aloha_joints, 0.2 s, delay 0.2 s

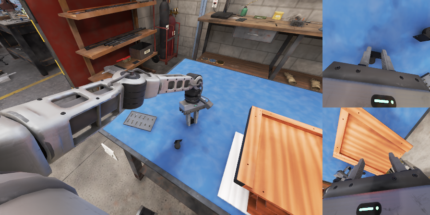R joints 93 65 -72 113 -80 108 -73, 385 -287 1051, 0 1 -100, -84 -53 0, 70. L joints 74 2 -98 34 -77 76 -105, 539 37 779, -18 -18 -97, -71 71 0, 29. Torso joints 398. Base. Head 22 45. Camera 116 30 1274, 66 26 -71, 37 -93 0
[1.298, 0.028, -1.706, 0.594, -1.350, 1.322, -1.840, 0.27, 1.621, 1.128, -1.254, 1.966, -1.401, 1.893, -1.267, 0.63, 0.398, 0.000, 0.000, 0.000, 0.381, 0.784]

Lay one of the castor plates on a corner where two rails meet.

[1.378, 0.121, -1.690, 0.784, -1.333, 1.352, -1.618, 0.00, 1.620, 1.110, -1.245, 1.954, -1.378, 1.879, -1.230, 0.63, 0.398, 0.000, 0.000, 0.000, 0.380, 0.784]
